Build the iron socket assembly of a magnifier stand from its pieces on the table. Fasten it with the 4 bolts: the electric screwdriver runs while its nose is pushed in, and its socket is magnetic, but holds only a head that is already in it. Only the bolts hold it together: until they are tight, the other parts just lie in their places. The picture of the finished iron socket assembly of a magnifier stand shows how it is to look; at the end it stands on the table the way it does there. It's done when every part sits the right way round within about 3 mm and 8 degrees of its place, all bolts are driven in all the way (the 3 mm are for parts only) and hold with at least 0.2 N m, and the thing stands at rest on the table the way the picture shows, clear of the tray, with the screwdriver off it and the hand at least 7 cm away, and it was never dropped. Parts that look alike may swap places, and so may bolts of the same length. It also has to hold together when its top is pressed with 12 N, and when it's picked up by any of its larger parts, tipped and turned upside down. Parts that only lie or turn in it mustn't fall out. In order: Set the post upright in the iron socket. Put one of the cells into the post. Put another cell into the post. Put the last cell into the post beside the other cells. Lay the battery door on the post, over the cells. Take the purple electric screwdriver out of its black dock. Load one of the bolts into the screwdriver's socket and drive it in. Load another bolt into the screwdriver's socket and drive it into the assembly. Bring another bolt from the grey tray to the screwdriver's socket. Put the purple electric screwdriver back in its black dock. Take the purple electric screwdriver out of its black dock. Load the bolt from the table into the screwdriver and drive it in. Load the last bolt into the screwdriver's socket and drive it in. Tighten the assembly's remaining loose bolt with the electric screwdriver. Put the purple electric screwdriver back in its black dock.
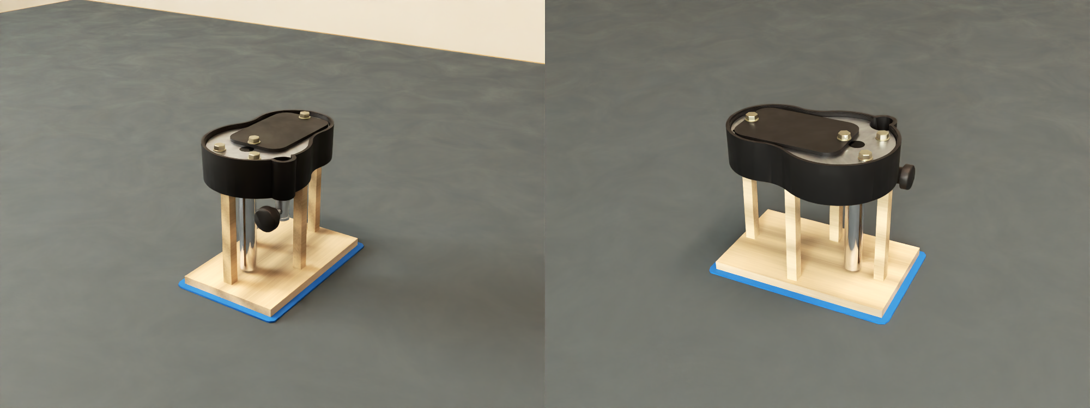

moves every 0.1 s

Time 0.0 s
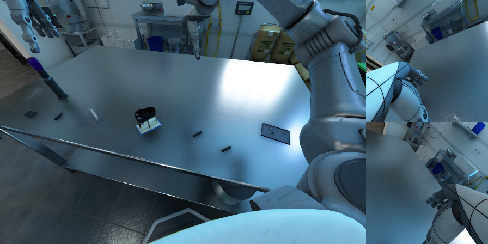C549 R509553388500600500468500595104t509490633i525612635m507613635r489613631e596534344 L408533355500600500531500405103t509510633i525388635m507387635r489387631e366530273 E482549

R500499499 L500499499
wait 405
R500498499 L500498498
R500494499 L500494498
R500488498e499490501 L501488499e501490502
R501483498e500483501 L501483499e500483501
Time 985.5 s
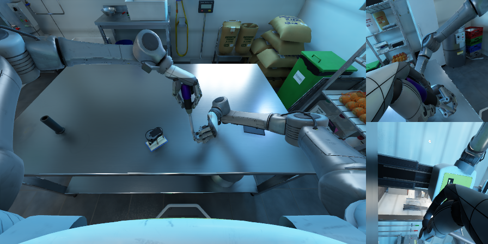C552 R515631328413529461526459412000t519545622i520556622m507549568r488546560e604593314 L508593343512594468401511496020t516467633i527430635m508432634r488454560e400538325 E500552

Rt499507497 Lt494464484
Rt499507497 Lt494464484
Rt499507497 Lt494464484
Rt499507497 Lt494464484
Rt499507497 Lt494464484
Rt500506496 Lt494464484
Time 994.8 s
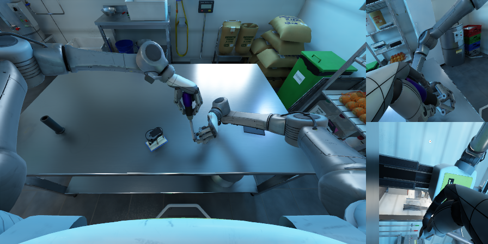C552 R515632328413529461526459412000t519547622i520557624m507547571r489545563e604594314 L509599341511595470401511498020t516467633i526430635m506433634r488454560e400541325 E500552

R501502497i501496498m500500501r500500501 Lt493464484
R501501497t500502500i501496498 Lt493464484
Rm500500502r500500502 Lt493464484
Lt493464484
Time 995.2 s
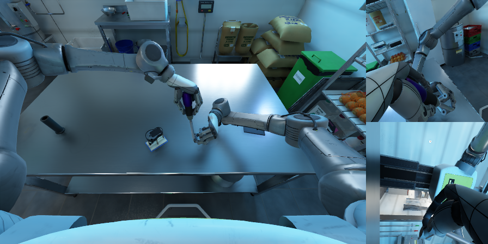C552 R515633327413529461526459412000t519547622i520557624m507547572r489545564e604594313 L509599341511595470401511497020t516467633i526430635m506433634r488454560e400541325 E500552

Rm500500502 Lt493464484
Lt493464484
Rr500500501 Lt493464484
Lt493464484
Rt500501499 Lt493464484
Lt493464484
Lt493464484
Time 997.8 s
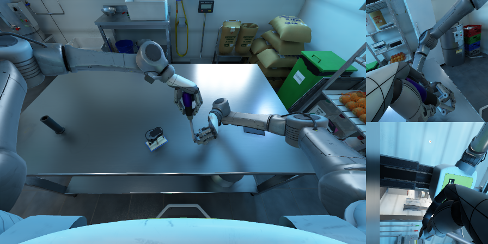C552 R515633327413529461526459412000t519546622i520557624m507547574r489545566e605594313 L509599341511595470401511497019t516467633i527430635m506432634r488454560e400541325 E500552

Lt493464484
Lt493464484
Lt493464484
Lt493464484
Lt493464484
Lt493464484
Lt493464484
Lt493464484
Lt493464484
Lt493464484
Lt493464484
Lt493464484
Lt493464484
Lt493464484
Lt493464484
Lt493464484
Lt493464484
Lt493464484
Lt493464484
Lt493464484
Lt493464484
Lt493464484
Lt493464484
Lt493464484
Lt493464484
Lt493464484
Lt493464484
Rt500504499i501495497 Lt493464484
Rt500504499i501494497m500500499r500500499 Lt493464484
Rt500504499 Lt493464484
Rt500504499 Lt493464484
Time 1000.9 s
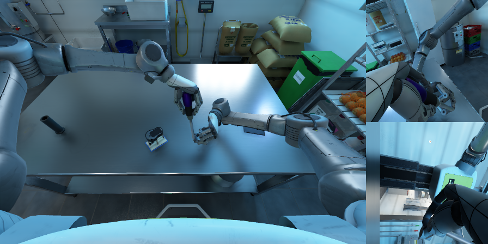C552 R515633327413529461526459412000t519547622i520557625m507547573r489545565e605594313 L509599341511595470401511497019t516467633i527430635m506432634r488454560e400541325 E500552

Rt500504499r500500499 Lt493464484
Rt500504498 Lt493464484
Rt500504498m500500499 Lt493464484
Rt500504498i501493496 Lt493464484
Rt500504499 L500497499t493464484
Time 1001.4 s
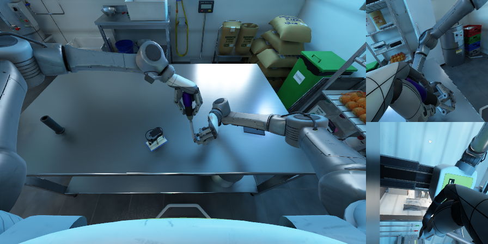C552 R515633327413529461526459412000t519547622i520557624m507547572r489545564e605594313 L509599341511595470401511497019t516467633i527430635m506432634r488454560e400541325 E500552

Rt500504499 L499495500t493464484
Rt500504499 L498491502t493464484
Rt500504499 L498487503t493464484
Rt500504499 L498487503t493464484
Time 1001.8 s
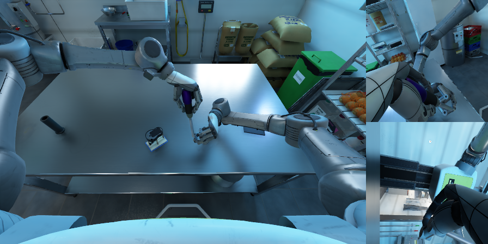C552 R515633327413529461526459412000t519547622i520557625m507547572r489545564e605594313 L509597341511595470401511498019t516467633i527430635m506432634r488454560e400540325 E500552

Rt500504499 L498490503t493464484
Rt500504499 L498493502t493464484
Rt500504499 Lt493464484
Rt500504499 Lt493464484i496519494
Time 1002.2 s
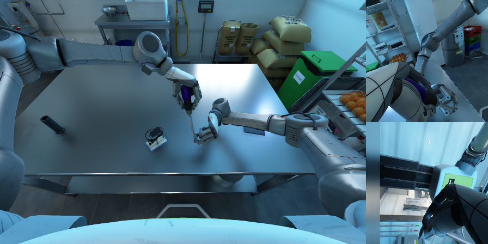C552 R515633327413529461526459412000t519547622i520557625m507547572r489545564e605594313 L508594343511595470401511497019t516467633i527430635m506433634r488454560e400538325 E500552

Rt500504499 Lt493464484
Rt500504498 Lt493464484i496519493
Rt500504498 Lt493464484
Rt500504498 Lt493464484
Rt500505499 Lt493464484
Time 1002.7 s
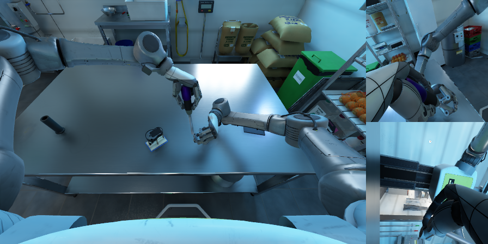C552 R515633327413529461526459412000t519546622i520557624m507547572r489545564e605594313 L508594343511595470401511497019t516467633i527431635m506433634r488454560e400538325 E500552

Rt500505499i501494497 Lt493464484
Rt500505499 Lt493464484
Rt500504498 Lt493464484
Rt500504498 Lt493464484
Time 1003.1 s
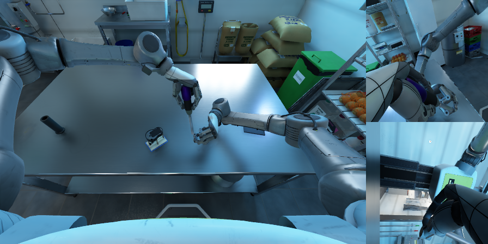C552 R515633327413529461526459412000t519547622i520557625m507547572r489545564e605594313 L508594343511595470401511498019t516467633i527431635m506433634r488454560e400538325 E500552

Rt500504498 Lt493464484
Rt500505498 Lt493464484
Rt500505498 Lt493464484
Rt500505498 Lt493464484
Rt500505498 Lt493464484
Rt500505498 Lt493464484
Rt500505498 Lt493464484
Rt500505498 Lt493464484
Rt500505498 Lt493464484
Rt500505498 Lt493464484
Rt500505498 Lt493464484
Rt500505498 Lt493464484
Rt500505498 Lt493464484
Rt500505498 Lt493464483
Rt500505498 Lt493464483
Rt500505498 Lt493464483
Rt500505498 Lt493464483
Rt500505499 Lt493464483
Rt500504499 Lt493464483
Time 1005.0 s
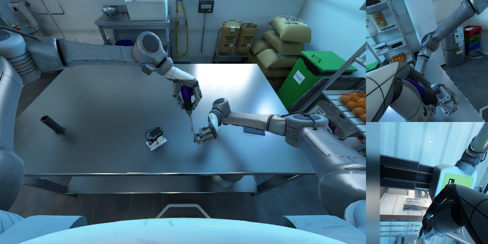C552 R515633327413529461526459412000t519547622i520557625m507547572r489545564e605594313 L508594343511595470401511497019t516467633i527431635m506433634r488454560e400538325 E500552

Rt500504498i501493496 Lt493464483
Rt500504498 Lt493464483
Rt500504499 Lt493464483
Rt500505499i501494497 Lt493464483
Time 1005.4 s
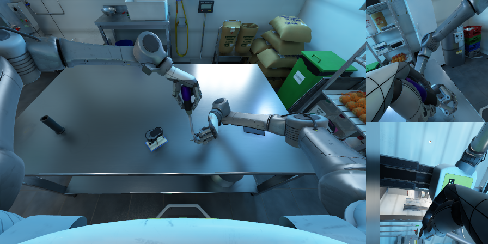C552 R515633327413529461526459412000t519547622i520555624m507547572r489545564e605594313 L508594343511595470401511498019t516467633i527431635m506433634r488454560e400538325 E500552

Rt501504499i501496498m500500501r500500501 Lt493464483
Rt500503499m499500502 Lt493464483i495519492m500515492
Rm499500503r500499502 Lt493464483
Rr500499502 Lt493464483
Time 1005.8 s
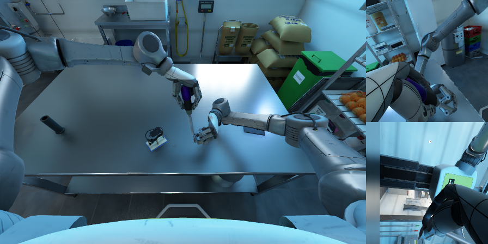C552 R515633327413529461526459412000t519547622i520556624m507547574r489544566e605594313 L508594343511595470401511497020t516467633i526430635m507432634r488454560e400538325 E500552

Rm500500502 Lt493464484
Lt493464484
Lt493464484
Lt493464484
Lt493464484
Lt493464484i497520493
Lt493464484
Lt493464484
Lt493464484
Lt493464484
Lt493464484
Lt493464484
Lt493464484
Lt493464484
Lt493464484
Lt493464484
Lt493464484
Lt493464484
Lt493464484
Lt493464484
Lt493464484
Lt493464484
Lt493464484
Lt493464484
Lt493464484
Lt493464484
Lt493464484
L500499498499499501500t493464484
L500498499500500500500t493464484
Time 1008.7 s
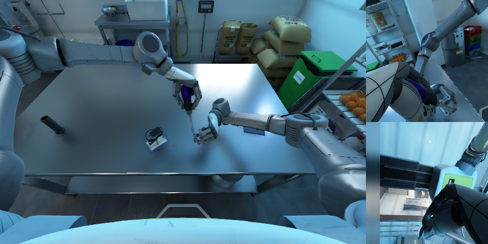C552 R515633327413529461526459412000t519547622i520556624m507547575r489544567e605594313 L508594343511594469401511497020t516467633i526430635m507432634r488454560e400538325 E500552

Lt493464484
Lt493464484
Lt493464484
Lt493464484
Lt493464484
L500499498500499500500t493464484
L500501497500498501500t493464484
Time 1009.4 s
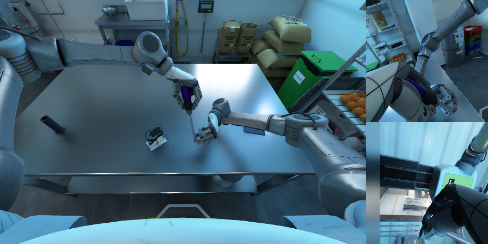C552 R515633327413529461526459412000t519547622i520556624m507547575r489544567e604594313 L508594343512595470401511497020t516467633i526430635m507432634r488454560e400538325 E500552

L500503496500496501500t493464484
L500506494499494502500t493464484
L500507492499493502500t493464484i497519493
L501507493499494502500t493464484
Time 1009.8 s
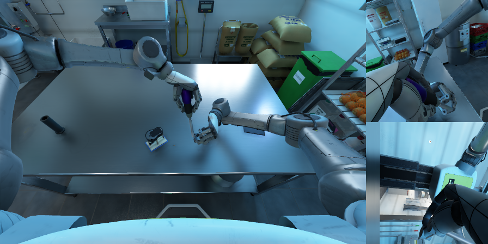C552 R515633327413529461526459412000t519547622i520556624m507547575r489544567e605594313 L508597341511594469401508489020t516467633i526430635m507432634r488454560e399537324 E500552

L502506495499495502500t493464484
L501505496t493464484
L501503497t493464484
L500502497t493464484
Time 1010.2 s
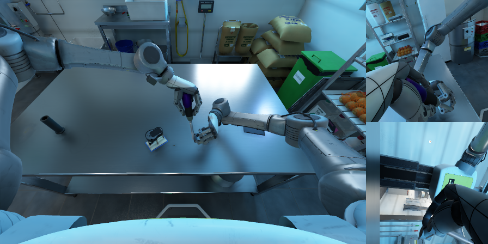C552 R515633327413529461526459412000t519547622i520556624m507547575r489544567e604594313 L509600340511594469401507484020t516467633i526430635m507432634r488454560e399536324 E500552

Lt493464483
L500500498500499500500t493464483
L500500498500498501500t493464484
L500499499500496502500t493464484
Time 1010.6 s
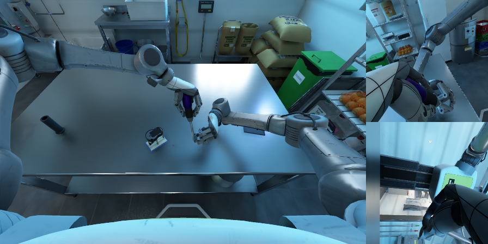C552 R515633327413529461526459412000t519547622i520556624m507547575r489544567e605594313 L509601339511594469402506483020t516467633i526430635m507432634r488454560e399536324 E500552

L500498499499494502500t493464483
L499498498499493502500t493464483
L499498498500497501500t493464483
L500498499501505498500t493464484
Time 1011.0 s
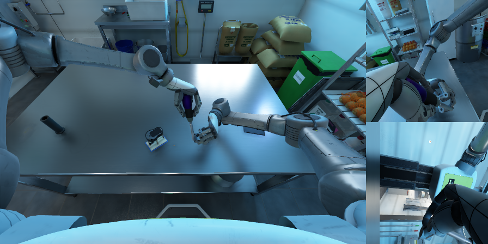C552 R515633327413529461526459412000t519547622i520556624m507547575r489544567e604594313 L509600339511594469403503476020t516467633i526430635m507432634r488454560e399532324 E500552

L501499500502512496500t493464483
L500499500503514495500t493464483
L499499498503514495500t493464483
L500498498502513494500t493464483
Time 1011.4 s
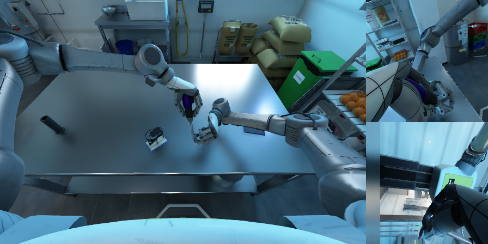C552 R515633327413529461526459412000t519547622i520556624m507547575r489544567e605594313 L509601339511595470401510495020t516467633i526430635m507432634r488454560e399540325 E500552

L501498499501508496500t493464483
L500499500500498501500t493464484
L500500499498490505500t493464484
L500498498497486505500t493464483
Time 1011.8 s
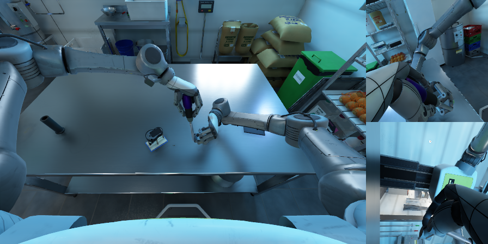C552 R515633327413529461526459412000t519547622i520556624m507547575r489544567e605594313 L509601339511595470401510495020t516467633i526430635m507432634r488454560e400541325 E500552

L500498498498486505500t493464483
L499498499498486506500t493464484
L500498499498486506500t493464484
L500498498498486505500t493464484
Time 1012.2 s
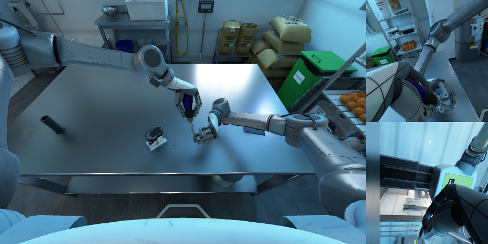C552 R515633327413529461526459412000t519547622i520556624m507547575r489544567e605594313 L509601339510594468404502473020t516467633i526430635m507432634r488454560e400531324 E500552

L500499498499491503500t493464483e506482499
L500499499501503499500t493464483
L500499499502511496500t493464483
Rt501508497i501492496m500500498r500501499 L499499500503513495500t493464484
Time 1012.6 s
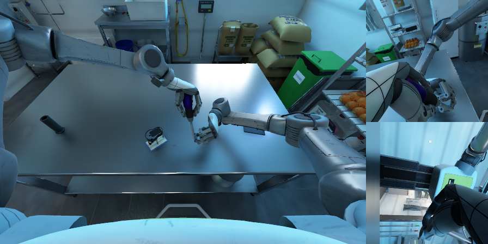C552 R515632327413529461526459412000t519547622i520556624m507547575r489544567e604594313 L509600339510594468404502474020t516467633i526430635m507432634r488454560e401530324 E500552

Rt500503499i500496498 L498499499502511495500t493464484
Rt501507497i501492496r500501498 L499499498501506497500t493464483
Rt500502499i501497498r500499500 L501499498t493464483
Rm500500502r500499501 Lt493464483
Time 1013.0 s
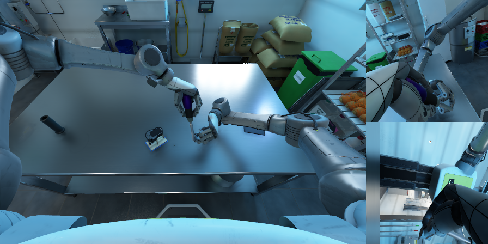C552 R515632327413529461526459412000t519547622i520555624m507547574r489545565e605594313 L509601339511594469402507484020t516467633i526430635m507432634r488454560e400535324 E500552

Rt500503499i501496498r500499502 Lt493464483
Rt501505498i501495497m500500501r500500501 Lt493464483
Rm500500499r500501499 Lt493464484
Rt500504499i500495498 Lt493464484
Lt493464483
R500500498t500503499i500496498 Lt493464483
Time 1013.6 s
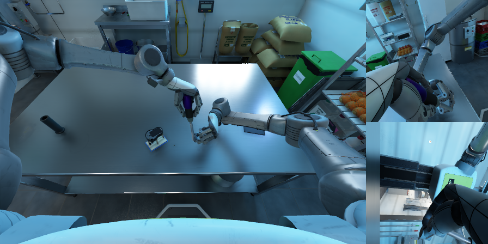C552 R515632327413529461526459412000t519546623i520555624m507547574r489545566e605594313 L509601339511594469402506484020t516467633i526430635m507432634r488454560e400535325 E500552

R500501498t500501499i500498499m500500501r500499501 L500498499t493464483
R500502498m500500503r500499502 Lt493464484
R500502498r500499503 Lt493464484
R501502497t500503499 Lt493464484
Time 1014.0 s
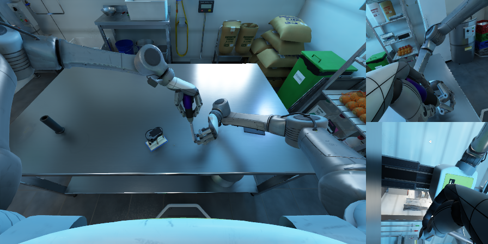C552 R516633327413529461526459412000t519546622i520556624m507546576r489544568e605594313 L509600339511594469402506484020t516467633i526430635m507432634r488454560e400535324 E500552

R501502498r500500501 Lt493464483
Rr500500499 Lt493464483
Rr500500499 Lt493464484
Lt493464484
Rt500502500r500500501 Lt493464484
Lt493464483
Lt493464483
Ri500498499m500500501 Lt493464484
Rt500501499r500500501 Lt493464484
Rm500500502 Lt493464484
Rr500500501 Lt493464483
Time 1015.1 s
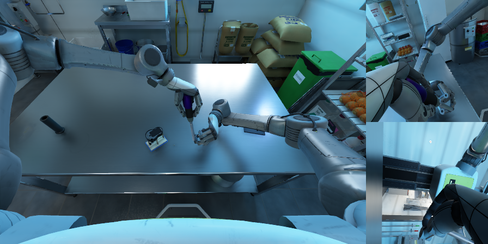C552 R516634327413529461526459412000t519546623i519556624m507546577r489544569e605595313 L509600339511594469402507484020t516467633i526430635m507432634r488454560e400535324 E500552

Rt500502499 Lt493464483
Rm500501500 Lt493464484
Rm500501499r500500499 Lt493464484
Lt493464484
Lt493464484
Lt493464484
Rm500500499 Lt493464484
Lt493464484
Lt493464484
Lt493464484
Lt493464484
Lt493464484
Lt493464484
Lt493464484
Lt493464484
Lt493464484
Lt493464484
Lt493464484
Lt493464484
Lt493464484
Lt493464484
Lt493464484
Lt493464484
Lt493464484
Lt493464484
Lt493464484
Lt493464484
Lt493464484
Lt493464484
Lt493464484
Lt493464484
Lt493464484
Lt493464484
Lt493464484
Lt493464484
Lt493464484
Lt493464484
Lt493464484
Lt493464484
Lt493464484
Lt493464484
Lt493464484
Lt493464484
Lt493464484i497518494
Lt493464484
Lt493464484
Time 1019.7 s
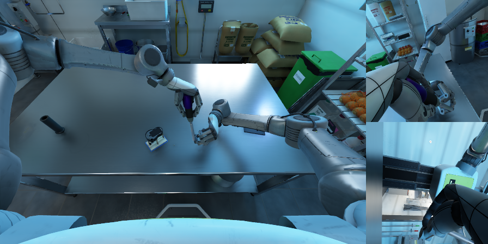C552 R516634327413529461526459412000t519546622i519556624m507547577r489544569e605595313 L509600339511594469402507484020t516467633i527430635m507432634r488454560e400535324 E500552

Lt493464484
Lt493464484
Lt493464484
Lt493464484
Lt493464484
Lt493464484
Lt493464484
Lt493464484
Lt493464484
Lt493464484
Lt493464484
Lt493464484
Lt493464484
Lt493464484
Lt493464484
Lt493464484
Lt493464484
Lt493464484
Lt493464484
Lt493464484
Lt493464484
Lt493464484
Lt493464484
Lt493464484
Lt493464484
Lt493464484
Lt493464484
Lt493464484
Lt493464484m499516492
Lt493464484
Lt493464484
Lt493464484
Lt493464484
Lt493464484
Lt493464484
Lt493464484
Lt493464484
Lt493464484
Lt493464484
Lt493464484
Lt493464484
Lt493464484
Lt493464484
Lt493464484
Lt493464484
Lt493464484
Lt493464484
Lt493464484
Lt493464484
Lt493464484
Lt494464484
Lt494464484
Lt494464484
Lt494464484
Lt494464484
Lt494464484
Lt494464484
Lt494464484
Lt494464484
Lt494464484
Lt494464484
Lt494464484
Lt494464484
Lt494464484
Lt494464484
Lt494464484
Lt494464484
Lt494464484
Lt494464484
Lt494464484
Lt494464484
Lt494464484
Lt494464484
Lt494464484
Lt494464484
Lt494464484
Lt494464484
Lt494464484
Lt494464484
Lt494464484
Lt494464484
Lt494464484
Lt494464484
Lt494464484
Lt494464484
Lt494464484
Lt494464484
Lt494464484
Lt494464484
Lt494464484
Lt494464484
Lt494464484
Lt494464484
Lt494464484
Lt494464484
Lt495464484
Lt495464484
Lt495464484
Lt495464484
Lt495464484
Lt495464484
Lt495464484
Lt495464484
Lt495464484
Lt495464484
Lt495464484
Lt495464484
Lt495464484
Lt495464484
Lt495464484
Lt495464484
Lt495464484
Lt495464484
Lt495464484
Lt495464484
Lt495464484
Lt495464484
Lt495464484
Lt495464484
Lt495464484
Lt495464484
Lt495464484
Lt495464484
Lt495464484
Lt495464484
Lt495464484
Lt495464484
Lt495464484m499516491
Lt495464484
Lt495464484
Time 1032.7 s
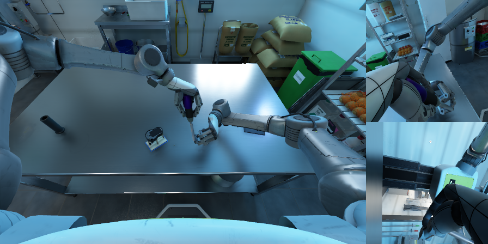C552 R516634327413529461526459412000t519546622i519556624m507547577r489544569e605595313 L509600339511594469402507484020t516467633i527430635m508432634r488454560e400535324 E500552

Lt495464484
Lt495464484
Lt495464484
Lt496464484
Lt496464484
Lt496464484
Lt496464484
Lt496464484
Lt496464484
Lt496464484
Lt496464484
Lt496464484
Lt496464484
Lt496464484
Lt496464484
Lt496464484
Lt496464484
Lt496464484
Lt496464484
Lt496464484
Lt496464484
Lt496464484
Lt497464484
Lt497464484
Lt497464484
Lt497464484m498517491
Lt497464484
Lt497464484
Lt497464484
